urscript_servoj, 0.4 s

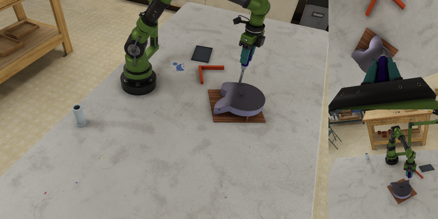R joints -18 26 -1 81 -25 87 9, 444 135 201, 0 0 -100, 31 95 0, 28. Camera 542 -841 811, -31 64 -70, 90 44 1
servoj([-0.3071, 0.4477, -0.0186, 1.4208, -0.4300, 1.5129, 0.1589])
rq_move(180)

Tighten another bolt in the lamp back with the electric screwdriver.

servoj([-0.3081, 0.4567, -0.0185, 1.4147, -0.4298, 1.5102, 0.1613])
rq_move(255)
